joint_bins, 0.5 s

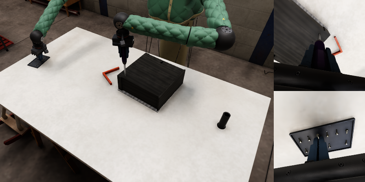R joints 75 62 -99 72 -106 67 -82, 821 -701 783, 4 -24 -97, 99 17 0, 2. L joints 82 33 -82 107 84 -95 -85, 729 32 1043, 0 0 -100, 37 -93 0, 27. Torso joints 728. Base. Camera 1524 628 1758, -59 -38 -71, -54 84 0

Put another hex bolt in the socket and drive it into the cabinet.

134 136 134 160 162 141 132 0 126 128 127 127 126 129 127 41 126 128 128 128
